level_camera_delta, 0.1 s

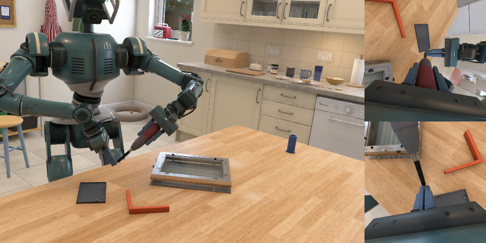R -216 518 1205, 49 87 7, 15 0 -99, 2. L -106 422 1219, -70 71 -10, -71 -67 22, 35. Base. Camera 614, 2 28 96, 100 -7 0

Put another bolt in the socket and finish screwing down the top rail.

R500499500500500500498 L499500500487513498466
